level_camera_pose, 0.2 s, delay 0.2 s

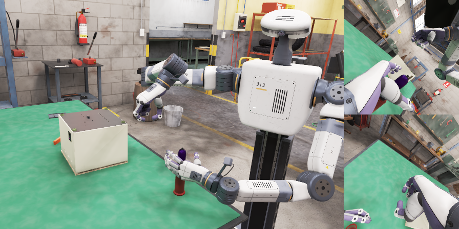R -67 351 933, 0 100 0, -89 0 -45, 14, tips 17 27 106, 17 67 108, 7 44 74, -10 40 66, -21 39 60. L 67 486 954, -29 -11 95, 94 15 30, 96, tips 15 12 123, 21 -106 124, 4 -106 125, -13 -107 122, -28 -104 102. Base. Camera 655, 2 32 95, 100 -5 0
R483588483500600500411500455014t500500500i500500500m500500500r500500500l500500500 L517621489471489595594515530096t500500500i500500500m500500500r500500500l500500500 B500500500

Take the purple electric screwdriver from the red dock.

Ri500501500r500500499 L513622500471489595594515530096l501501500
